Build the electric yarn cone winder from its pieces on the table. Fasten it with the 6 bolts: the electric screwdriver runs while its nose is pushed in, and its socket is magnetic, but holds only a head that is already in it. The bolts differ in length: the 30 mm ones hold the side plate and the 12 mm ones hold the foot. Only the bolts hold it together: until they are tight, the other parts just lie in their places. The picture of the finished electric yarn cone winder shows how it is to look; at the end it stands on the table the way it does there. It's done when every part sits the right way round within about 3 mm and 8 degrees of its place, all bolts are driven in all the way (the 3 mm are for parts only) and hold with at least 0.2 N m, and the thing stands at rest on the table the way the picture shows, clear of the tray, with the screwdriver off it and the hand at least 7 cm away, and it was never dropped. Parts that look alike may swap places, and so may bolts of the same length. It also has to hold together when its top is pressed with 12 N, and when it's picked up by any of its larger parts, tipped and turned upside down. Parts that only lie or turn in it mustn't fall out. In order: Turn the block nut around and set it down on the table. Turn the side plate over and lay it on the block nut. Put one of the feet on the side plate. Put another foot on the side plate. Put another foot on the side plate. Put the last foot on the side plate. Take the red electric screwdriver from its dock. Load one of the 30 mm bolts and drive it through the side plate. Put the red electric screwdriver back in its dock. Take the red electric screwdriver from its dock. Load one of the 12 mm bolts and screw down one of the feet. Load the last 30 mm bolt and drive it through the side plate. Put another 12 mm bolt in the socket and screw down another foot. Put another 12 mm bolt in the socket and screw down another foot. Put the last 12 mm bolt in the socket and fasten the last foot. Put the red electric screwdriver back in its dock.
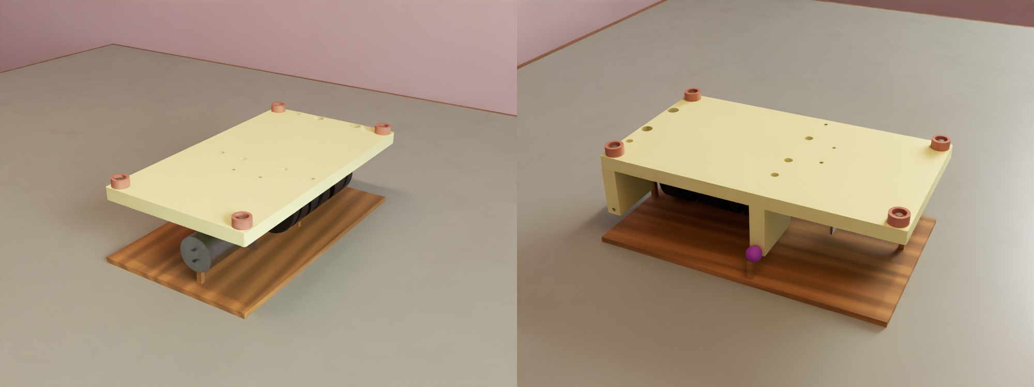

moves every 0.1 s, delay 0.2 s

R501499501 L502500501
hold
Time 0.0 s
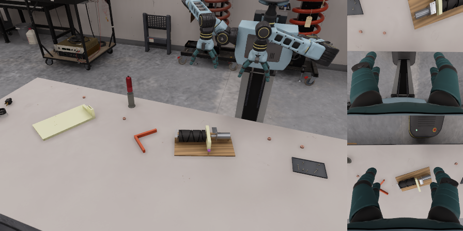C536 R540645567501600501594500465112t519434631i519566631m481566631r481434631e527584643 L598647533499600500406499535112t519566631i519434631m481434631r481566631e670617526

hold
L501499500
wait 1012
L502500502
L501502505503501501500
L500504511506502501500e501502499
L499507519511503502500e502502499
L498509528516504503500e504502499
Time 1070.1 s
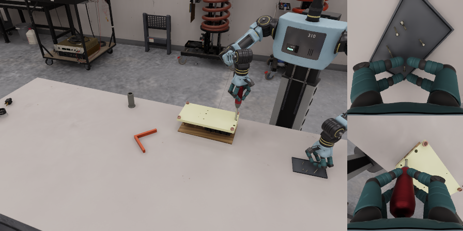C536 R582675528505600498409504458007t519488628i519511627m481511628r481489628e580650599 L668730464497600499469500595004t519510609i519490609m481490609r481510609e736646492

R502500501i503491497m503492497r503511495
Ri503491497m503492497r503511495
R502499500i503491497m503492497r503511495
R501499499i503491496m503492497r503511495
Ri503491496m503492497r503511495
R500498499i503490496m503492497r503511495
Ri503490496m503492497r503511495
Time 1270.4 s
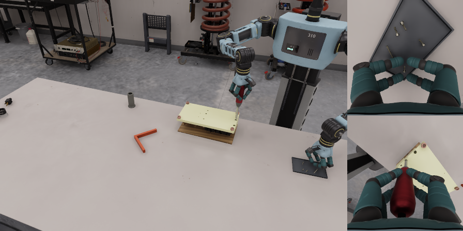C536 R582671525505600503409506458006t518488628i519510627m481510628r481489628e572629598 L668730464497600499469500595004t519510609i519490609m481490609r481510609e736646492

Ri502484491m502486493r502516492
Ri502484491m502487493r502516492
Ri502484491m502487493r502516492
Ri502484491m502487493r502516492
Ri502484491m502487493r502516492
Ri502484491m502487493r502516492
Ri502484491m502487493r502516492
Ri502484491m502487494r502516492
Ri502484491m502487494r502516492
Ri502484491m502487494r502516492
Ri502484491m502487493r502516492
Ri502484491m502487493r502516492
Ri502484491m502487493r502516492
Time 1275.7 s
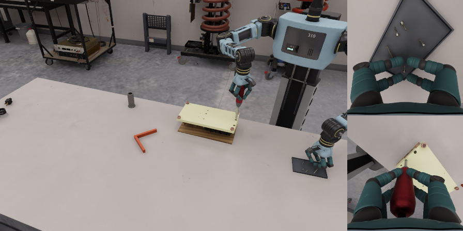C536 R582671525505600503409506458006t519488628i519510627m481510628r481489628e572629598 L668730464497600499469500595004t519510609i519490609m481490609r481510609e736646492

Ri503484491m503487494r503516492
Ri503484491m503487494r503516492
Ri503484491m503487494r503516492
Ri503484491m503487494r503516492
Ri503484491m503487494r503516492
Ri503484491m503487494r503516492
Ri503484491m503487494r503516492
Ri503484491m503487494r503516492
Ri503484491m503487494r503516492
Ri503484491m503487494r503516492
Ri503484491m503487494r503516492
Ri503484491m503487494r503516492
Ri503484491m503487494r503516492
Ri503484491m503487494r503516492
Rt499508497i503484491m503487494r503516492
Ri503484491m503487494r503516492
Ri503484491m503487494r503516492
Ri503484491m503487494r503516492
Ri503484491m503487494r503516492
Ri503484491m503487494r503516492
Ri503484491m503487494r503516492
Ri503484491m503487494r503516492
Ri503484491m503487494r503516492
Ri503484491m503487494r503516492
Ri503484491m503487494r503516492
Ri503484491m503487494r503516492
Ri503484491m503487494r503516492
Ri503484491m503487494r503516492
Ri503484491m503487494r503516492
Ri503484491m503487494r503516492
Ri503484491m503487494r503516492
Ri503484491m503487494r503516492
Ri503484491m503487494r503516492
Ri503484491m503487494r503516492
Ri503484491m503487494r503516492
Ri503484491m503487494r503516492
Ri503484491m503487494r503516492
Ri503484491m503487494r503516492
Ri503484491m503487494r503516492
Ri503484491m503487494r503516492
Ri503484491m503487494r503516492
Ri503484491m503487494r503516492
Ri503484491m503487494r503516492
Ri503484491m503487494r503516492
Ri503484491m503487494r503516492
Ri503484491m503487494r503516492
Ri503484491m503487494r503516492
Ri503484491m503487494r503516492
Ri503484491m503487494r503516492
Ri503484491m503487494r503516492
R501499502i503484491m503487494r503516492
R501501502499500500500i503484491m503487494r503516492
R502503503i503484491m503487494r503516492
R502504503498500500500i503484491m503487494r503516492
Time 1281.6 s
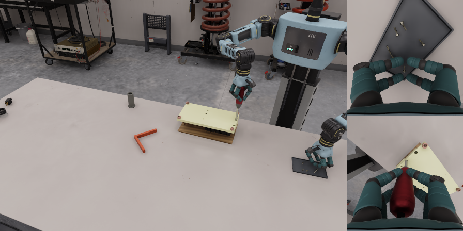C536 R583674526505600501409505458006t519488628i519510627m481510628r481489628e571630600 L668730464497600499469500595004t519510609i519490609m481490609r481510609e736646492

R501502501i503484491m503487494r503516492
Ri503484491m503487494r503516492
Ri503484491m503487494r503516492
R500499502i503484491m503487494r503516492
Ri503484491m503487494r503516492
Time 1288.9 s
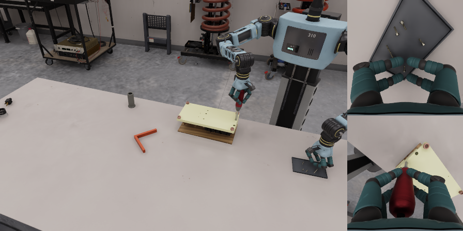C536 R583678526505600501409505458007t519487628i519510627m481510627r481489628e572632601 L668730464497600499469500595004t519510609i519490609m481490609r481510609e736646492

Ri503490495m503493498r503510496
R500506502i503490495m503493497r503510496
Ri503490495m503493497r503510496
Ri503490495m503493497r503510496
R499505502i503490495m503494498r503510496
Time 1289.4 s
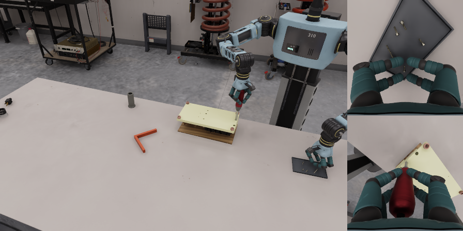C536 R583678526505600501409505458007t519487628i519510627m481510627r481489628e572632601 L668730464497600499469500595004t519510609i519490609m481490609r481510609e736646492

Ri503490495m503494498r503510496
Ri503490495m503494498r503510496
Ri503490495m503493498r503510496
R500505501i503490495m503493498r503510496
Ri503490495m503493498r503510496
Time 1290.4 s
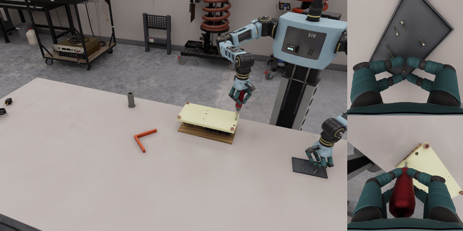C536 R583679526505600501409505458007t519488628i519510627m481510627r481489628e572633601 L668730464497600499469500595004t519510609i519490609m481490609r481510609e736646492

Ri503490496m503493498r503510496
Ri503490496m503493498r503510496
Ri503490495m503493498r503510496
R500505502i503489495m503493497r503510496
R500506502i503490495m503493497r503510496
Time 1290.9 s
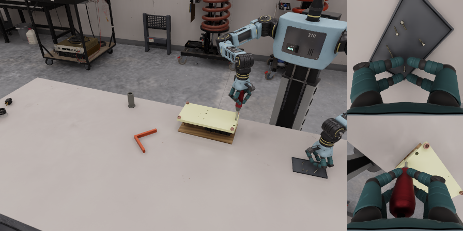C536 R583679526505600501409505458007t519488628i519511627m481511627r481489628e572633601 L668730464497600499469500595004t519510609i519490609m481490609r481510609e736646492

Ri503490495m503493497r503510496
Ri503490496m503493498r503510496
Ri503490496m503493498r503510496
Ri503490496m503493498r503510496
Ri503490496m503493498r503509497
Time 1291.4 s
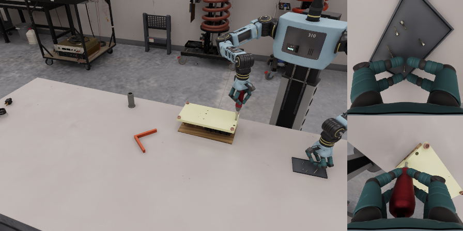C536 R583679526505600501409505458007t519488628i519511627m481511627r481489628e572633601 L668730464497600499469500595004t519510609i519490609m481490609r481510609e736646492

Ri503490496m503493498r503509497
Ri503490496m503493498r503510497
Ri503490496m503493498r503510496
Ri503490496m503493498r503510496
Ri503490496m503493498r503510496
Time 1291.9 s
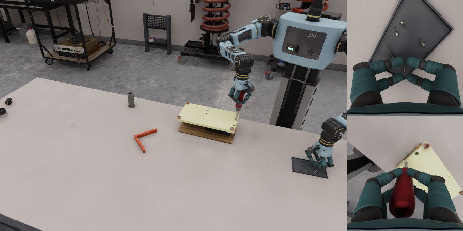C536 R583679526505600501409505458007t519488628i519511627m481511628r481489628e572633601 L668730464497600499469500595004t519510609i519490609m481490609r481510609e736646492

R500506501t499509497i503488495m503488496r503511496
Rt499509497i503487494m503489496r503512495
Ri503487494m503490496r503512495
Ri503487494m503490496r503513495
Ri503487494m503490496r503513495
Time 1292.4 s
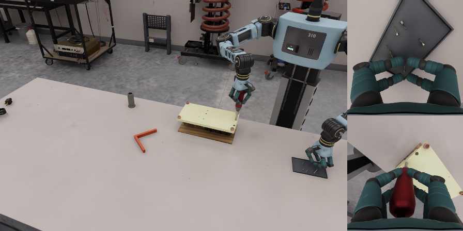C536 R583679526505600501409505458007t518488628i519510627m481510628r481489628e572633601 L668730464497600499469500595004t519510609i519490609m481490609r481510609e736646492

Ri503487494m503490496r503512495
Ri503487494m503490496r503512495
Ri503487494m503490496r503512495
Ri503487494m503490496r503512495
Ri503487494m503490496r503512495
Ri503487494m503490496r503512495e545578485
Ri503487494m503490496r503512495
Ri503487494m503490496r503512495
R496508509i503486494m503490497r503512496
Ri503486494m503490496r503512496
Ri503486494m503490496r503512496
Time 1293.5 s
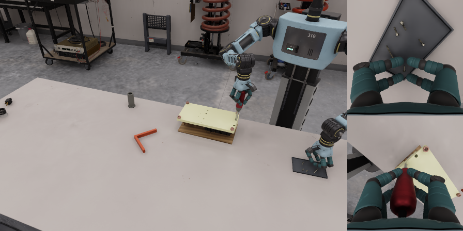C536 R583679525505600500410504457007t518488628i519511628m481510628r481489628e582651597 L668730464497600499469500595004t519510609i519490609m481490609r481510609e736646492

Ri503487494m503489496r503512495
Ri503487494m503489496r503512495
Ri503487494m503489496r503512495
Ri503487494m503489496r503512495
Ri503487494m503489496r503512495
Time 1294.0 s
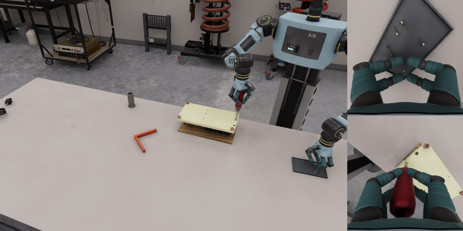C536 R583679526505600500409505458006t518488628i519510627m481510628r481489628e583652597 L668730464497600499469500595004t519510609i519490609m481490609r481510609e736646492

Ri503487494m503489496r503512495
Ri503487494m503489496r503512495
Ri503487494m503489495r503512495
Ri503487494m503489495r503512495
Ri503487494m503489495r503512495
Ri503487495m503489496r503512495
Ri503487495m503489496r503512495
Ri503487495m503489496r503512495
Ri503487494m503489495r503512495
Ri503487494m503489495r503512495
Ri503487494m503489495r503512495
Ri503487494m503489495r503512495
Ri503487494m503489496r503512495
Ri503487494m503489495r503512495
Ri503487494m503489495r503512495
Ri503487494m503489495r503512495
Ri503487494m503489495r503512495
Ri503487494m503489495r503512495
Ri503487494m503489495r503512495
Ri503487494m503489495r503512495
Ri503487495m503489496r503512495
Ri503487495m503489496r503512495
Ri503487494m503489495r503512495
Ri503487494m503489495r503512495
Ri503487494m503489495r503512495
Ri503487494m503489495r503512495
Ri503487494m503489495r503512495
Ri503487494m503489495r503512495
Ri503487494m503489495r503512495
Ri503487494m503489495r503512495
Ri502487494m503489495r503512495
Ri502487494m503489495r503512495
Ri502487494m503489495r503512495
Ri502487494m503489495r503512495
Ri502487494m503489495r502512495
Ri502487494m502489495r502512495
Ri502487494m502489495r502512495
Ri502487494m502489495r502512495
Ri502487494m502489495r502512495
Ri502487494m502489495r502512495
Ri502487494m502489495r502512495
Ri502487494m502489495r502512495
Ri502487494m502489495r502512495
Ri502487494m502489495r502512495
Ri502487494m502489495r502512495
Ri502487494m502489495r502512495
Ri502487494m502489495r502512495
Ri502487494m502489495r502512495
Ri502487494m502489495r502512495
Ri502487494m502489495r502512495
Ri502487494m502489495r502512495
Ri502487494m502489495r502512495
Ri502487494m502489495r502512495
Ri502487494m502489495r502512495
Ri502487494m502489495r502512495
Ri502487494m502489495r502512495
Ri502487494m502489495r502512495
Ri502487494m502489495r502512495
Ri502487494m502489495r502512495
Ri502487494m502489495r502512495
Ri502487494m502489495r502512495
Ri502487494m502489495r502512495
Ri502487494m502489495r502512495
Ri502487494m502489495r502512495
Ri502487494m502489495r502512495
Ri502487494m502489495r502512495
Ri502488494m502489495r502512495
Ri502488494m502489495r502512495
Rt500509497i502488495m502489495r502512495
Ri502488495m502489495r502512495
Ri502488495m502489495r502512495
Ri502487495m502489495r502512495
Ri502487494m502489495r502512495
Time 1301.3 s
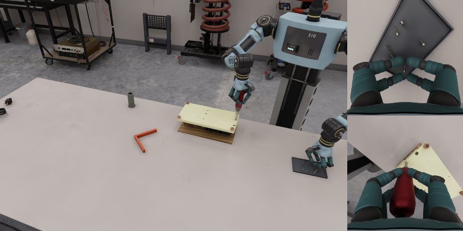C536 R583679526505600500409505458006t519488628i519511628m481510628r481489628e583652597 L668730464497600499469500595004t519510609i519490609m481490609r481510609e736646492

Ri502487494m502489495r502512495
Ri502487494m502489495r502512495
Ri502487494m502489495r502512495
Ri502487495m502489495r502512495
Ri502487495m502489495r502512495
Ri502487495m502489495r502512495
Ri502487494m502489495r502512495
Ri502487494m502489495r502512495
Ri502487494m502489495r502512495
Ri502487494m502489495r502512495
Ri502487495m502489495r502512495
Ri502487495m502489495r502512495
Ri502487494m502489495r502512495
Ri502487494m502489495r502512495
Ri502487494m502489495r502512495
Rt499508496i502487494m502489495r502512495
Ri502487494m502489495r502512495
Ri502487494m502489495r502512495
Ri502487495m502489496r502512495
Ri502487495m502489496r502512495
Ri502487495m502489496r502512495
Rt499508497i502487495m502489495r502512495
Ri502487495m502489495r502512495
Ri502487495m502489495r502512495
Ri502487495m502489495r502512495
R500505501i502487495m502489495r502512495
R500506501i502487494m502489495r502512495
R500508501i502487494m502489495r502512495
R500509502i502487494m502489495r502512495
R500510502i502487495m502489496r503512495
Rt500507498i500488496m500489495r500513495
hold
R499511501i500488495
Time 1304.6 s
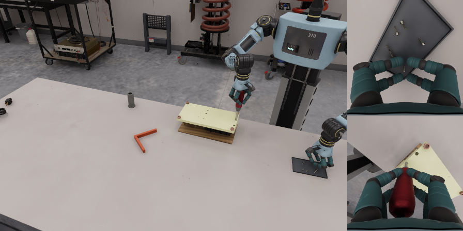C536 R583679526505600500409504458006t519488628i519510628m481510628r481489628e583652597 L669730464497600499469500595004t519510609i519490609m481490609r481510609e736646492

hold
hold
R499510502
hold
R499511502
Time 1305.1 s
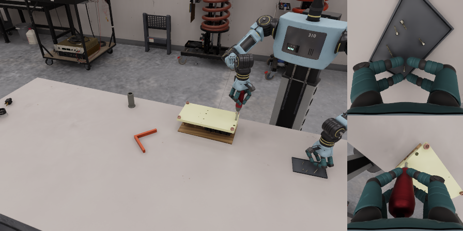C536 R583679526505600500409504458006t519488628i519510627m481509628r481489628e583652597 L669730464497600499469500595004t519510609i519490609m481490609r481510609e736646492

hold
hold
R499510502
hold
R499511502
hold
hold
R499510502
hold
R499511502
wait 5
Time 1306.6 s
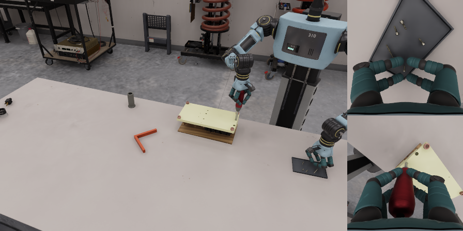C536 R583679526505600500409504458006t519488628i519510627m481509628r481489628e583652597 L669730464497600499469500595004t519510609i519490609m481490609r481510609e736646492

hold
Re507510500
hold
hold
hold
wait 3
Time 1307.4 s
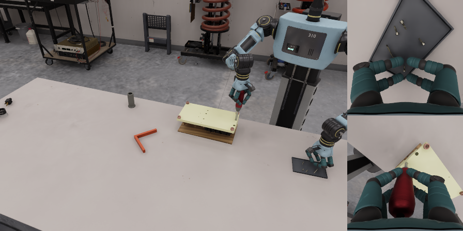C536 R583679526505600500409504458006t519488628i519510627m481509628r481489628e584654596 L669730464497600499469500595004t519510609i519490609m481490609r481510609e736646492

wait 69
R499510502
R499502502e495495502
R499490502e488485503
R499476502r500513494e482474502
R500462503e479465500
R501463503m500488494
hold
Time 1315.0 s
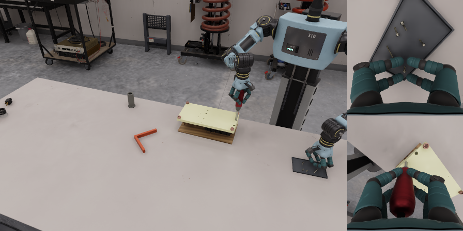C536 R582676526505600501409505458006t520488629i519511628m481510628r481489629e580647597 L668730464497600499469500595004t519510609i519490609m481490609r481510609e736646492

hold
hold
hold
hold
R501498502
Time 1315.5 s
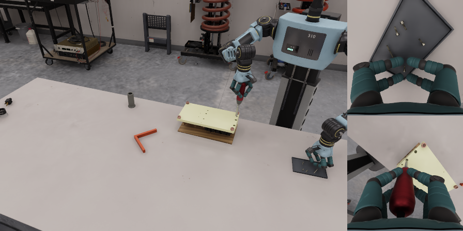C536 R583668526505600501409505458007t520488629i519511628m481510628r481489629e578643596 L668730464497600499469500595004t519510609i519490609m481490609r481510609e736646491

hold
hold
Ri500487494
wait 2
Rt499507497
hold
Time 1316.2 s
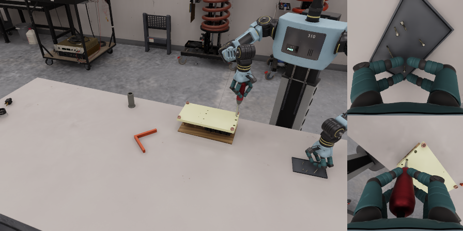C536 R583668526505600501409505458006t519488629i519511628m481510628r481489629e578643596 L668730464497600499469500595004t519510609i519490609m481490609r481510609e736646491

Rr500513494
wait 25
Ri500486493
hold
hold
hold
hold
hold
hold
hold
hold
hold
hold
hold
hold
hold
hold
hold
hold
hold
hold
hold
hold
hold
Rr500512495
hold
hold
hold
hold
hold
hold
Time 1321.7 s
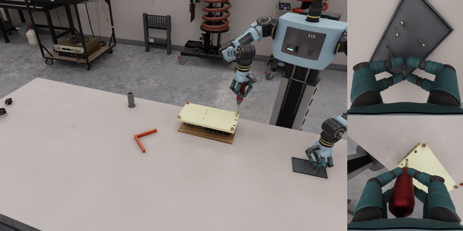C536 R583668526505600501409505458006t519488629i519511628m481510628r481489629e578643596 L668730464497600499469500595004t519510609i519490609m481490609r481510609e736646492

hold
hold
hold
hold
hold
hold
hold
hold
hold
hold
hold
hold
hold
hold
hold
hold
hold
hold
hold
hold
hold
hold
hold
hold
hold
hold
hold
hold
hold
hold
hold
hold
hold
hold
Ri500486493
hold
hold
hold
hold
hold
hold
hold
hold
hold
hold
hold
hold
hold
hold
hold
hold
hold
hold
hold
hold
hold
hold
hold
hold
hold
hold
hold
hold
hold
Rt499506498
hold
Rm500488494
hold
Rt499507497r500513494
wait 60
Rm500489495
hold
hold
hold
hold
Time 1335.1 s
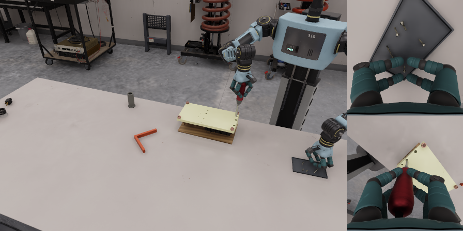C536 R583668526505600501409505458006t519488629i519511628m481510628r481488629e578643596 L668730464497600499469500595004t519510609i519490609m481490609r481510609e736646492

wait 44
Ri500487494
hold
hold
hold
hold
hold
hold
hold
hold
hold
hold
hold
hold
hold
hold
hold
hold
hold
hold
hold
hold
hold
hold
hold
hold
hold
hold
hold
hold
hold
hold
hold
hold
hold
hold
hold
hold
hold
hold
hold
hold
hold
hold
Rt499508497
hold
hold
hold
hold
hold
Rr499513494
Rr499513494
Rr499513494
Rr499513494
Rr499513494
Ri499487494r499513494
Ri499487494r499513494
Ri499487494r499513494
Rm499488495r499513494
Rm499488495r499513494
Rr499513494
Rm499488494r499513494
Rm499488494r499513494
Rm499488494r499513494
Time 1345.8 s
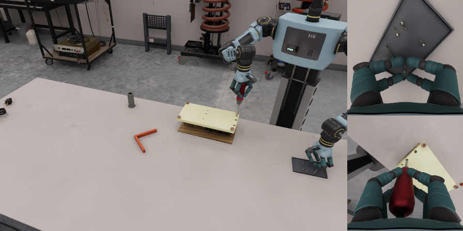C536 R583668526505600501409505458006t519488629i519511628m481510628r481488629e578643596 L668730464497600499469500595004t519510609i519490609m481490609r481510609e736646492

Ri499487494m499488494r499513494
Ri499487494m499488494r499513494
Ri499487494m499488494r499513494
Ri499487494m499488494r499513494
Ri499487494m499488494r499513494
Ri499487494m499488494r499513494
Ri499487494m499488494r499513494
Ri499487494m499488494r499513494
Ri499487494m499488494r499513494
Ri499487494m499488494r499513494
Ri499487494m499488494r499513494
Ri499487494m499488494r499513494
Ri499487494m499488494r499513494
Ri499487494m499488494r499513494
Ri499487494m499488494r499513494
Ri499487494m499488494r499513494
Ri499487494m499488494r499513494
Ri499487494m499488494r499513494
Ri499487494m499488494r499513494
Ri499487494m499488494r499513494
Ri499487494m499488494r499513494
Ri499487494m499488494r499513494
Ri499487494m499488494r499513494
Ri499487494m499488494r499513494
Ri499487494m499488494r499513494
Ri499487494m499488494r499513494
Ri499487494m499488494r499513494
Ri499487494m499488494r499513494
Ri499487494m499488494r499513494
Ri499487494m499488494r499513494
Ri499487494m499488494r499513494
Ri499487494m499488494r499513494
Ri499487494m499488494r499513494
Ri499487494m499488494
Ri499487494m499488494
Ri499487494m499488494
Ri499487494m499488494
Ri499487494m499488494r499513495
Ri499487494m499488494r499513495
Ri499487494m499488494
Ri499487494m499488494r499513494
Ri499487494m499488494r499513494
Ri499487494m499488494r499513494
Ri499487494m499488494r499513494
Ri499487494m499488494r499513494
Ri499487494m499488494r499513494
Ri499487494m499488494r499513494
Rt500507497i499487494m499488494r499513494
Ri499487494m499488494r499513494
Ri499487494m499488494r499513494
Rt499507497i499487494m499488494r499513494
Ri499487494m499488494r499513494
Ri499487494m499488494r499513494
Ri499487494m499488493
Ri499487494m499488493
Ri499487494m499488493
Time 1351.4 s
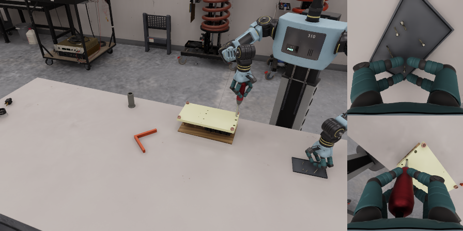C536 R583668526505600501409505458006t520488629i519511628m481510628r481488629e578643596 L668730464497600499469500595004t519510609i519490609m481490609r481510609e736646492

Ri499487494m499488494r499513494
Ri499487494m499488494r499513493
Ri499487494m499488494r499513493
Ri499487494m499488494r499513494
Ri499487494m499488494r499513494
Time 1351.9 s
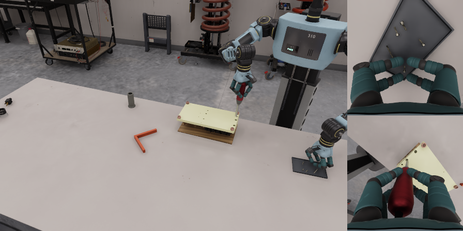C536 R583668526505600501409505458006t520488629i519511628m481509628r481489629e578643596 L668730464497600499469500595004t519510609i519490609m481490609r481510609e736646492

Ri499487494m499488494r499513494
Ri499487494m499488494r499513494
Ri499487494m499488494r499513494
Ri499487494m499488494r499513494
Ri499487494m499488494r499513494
Ri499487494m499488494r499513494
Ri499487494m499488494r499513494
Ri499487494m499488494r499513494
Ri499487494m499488494r499513494
Ri499487494m499488494r499513494
Rr499513494
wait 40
Rm500489495
hold
hold
hold
Rm500488494
hold
hold
hold
hold
hold
hold
hold
hold
R500496501e498494500 L500497501
R500484501e494483499 L500485501
R500473501e491474498 L500473502
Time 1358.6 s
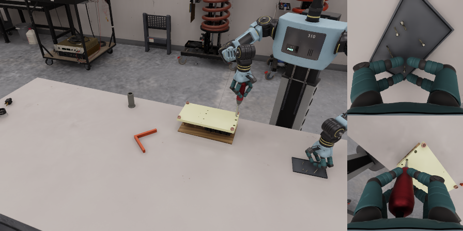C536 R583668526505600501409505458006t520488629i519511628m481510628r481489629e577643596 L668730464497600499469500595004t519510609i519490609m481490609r481510609e736646492

R500474502 L500474502
R500483502
hold
hold
R500498501
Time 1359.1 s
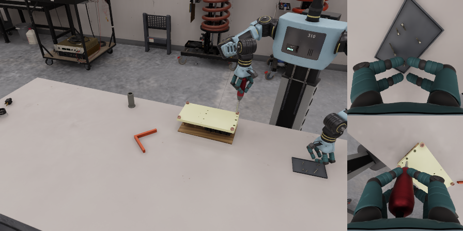C536 R583661526505600501409505458006t520488629i519511628m481510628r481489629e575636596 L668723464497600499469500595004t519510609i519490609m481490609r481510609e738643491

hold
hold
hold
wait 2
B501498501
B503489507
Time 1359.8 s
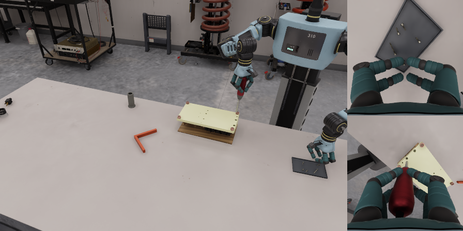C536 R583661526505600501409505458006t520488629i519511628m481510628r481489629e575636596 L668722464497600499469500595004t519510609i519490609m481490609r481510609e738643491

B508474517
Ri500486494 B512461526
B514454530
B514455529
B511464523
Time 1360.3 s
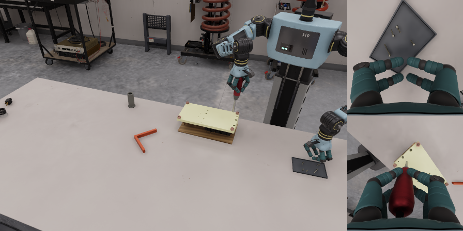C536 R573661525505600501413505452006t520488629i519511628m481510628r481489629e561636594 L663722469497600499463500593004t519510609i519490609m481490609r481510609e731643500

B506479514
B503490507
B503486510
Ri500486493 B505471518
B508458526
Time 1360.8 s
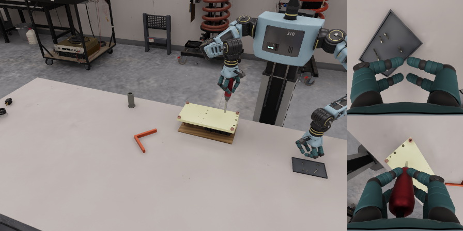C536 R568660523504600502416505447006t520488629i519511628m481510628r481489629e550636592 L660723473496600499457499590004t519510609i519490609m481490609r481510609e725643509

B509453529
B508456527
B506467521
B503483512
B501490507
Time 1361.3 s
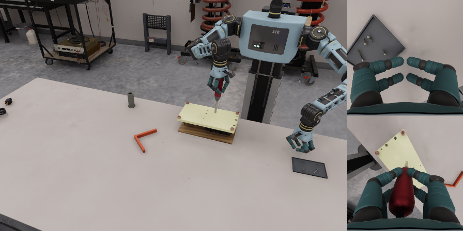C536 R552661524506600502421505439006t520488629i519511628m481510628r481489629e532636590 L650722482498600498449500586004t519510609i519490609m481490609r481510609e714643523

B501481513
B502466523
B503455529
B504453530
B503458527
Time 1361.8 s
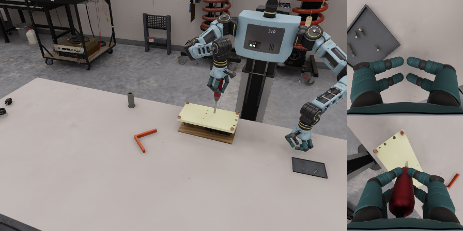C536 R549661523504600502425505434006t520488629i519511628m481510628r481489629e521636588 L648723488497600499443499582004t519510609i519490609m481490609r481510609e707643534

B502471519
B501487509
hold
hold
hold
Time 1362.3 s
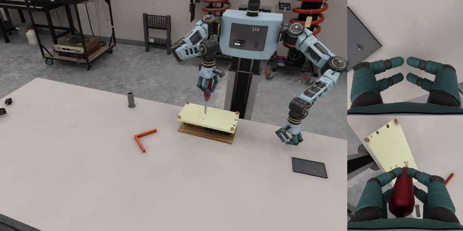C536 R542661523504600503429505429006t520488629i519511628m481510628r481489629e511636586 L643723494497600498438500579004t519510609i519490609m481490609r481510609e700643543

hold
hold
hold
hold
hold
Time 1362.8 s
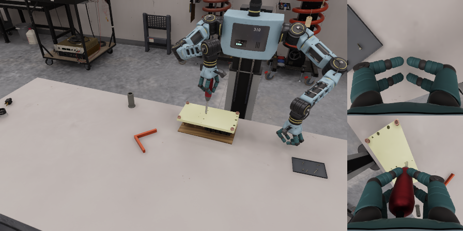C536 R542661523505600502429505430006t520488629i519511628m481510628r481489629e511636586 L643722494497600498438500579004t519510609i519490609m481490609r481510609e700643543

hold
hold
hold
hold
Ri501486493 L500499501
